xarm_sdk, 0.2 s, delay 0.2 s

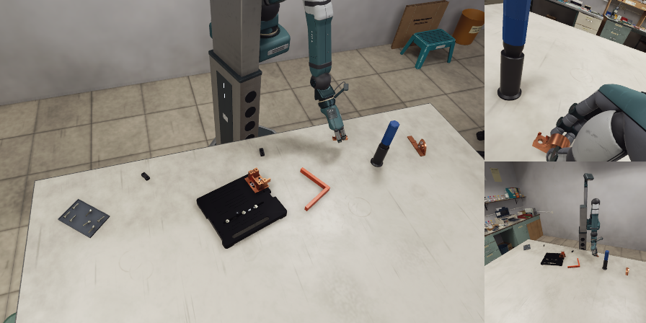R 43 -552 64, 32 -19 -93, -53 -85 -1, 10, tips 15 34 124, 24 58 126, 6 59 126. Base. Camera -821 -1136 1047, 36 53 -76, 83 -56 0
arm.set_servo_cartesian([42.9, -551.7, 63.7, -179.4, -22.1, -31.9])
arm.set_gripper_position(88)
arm.move_thumb(15.4, 33.6, 124.4)
arm.move_index(24.2, 58.0, 125.8)
arm.move_middle(6.2, 58.8, 125.5)
base.move(0.0, 0.0, 0.0)

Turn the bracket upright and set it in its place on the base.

arm.set_servo_cartesian([41.7, -552.1, 63.2, -179.4, -22.1, -32.4])
arm.set_gripper_position(0)
arm.move_thumb(16.4, 46.8, 120.6)
arm.move_index(22.8, 51.0, 123.5)
arm.move_middle(6.3, 52.3, 122.5)
base.move(-0.4, 0.0, -0.6)
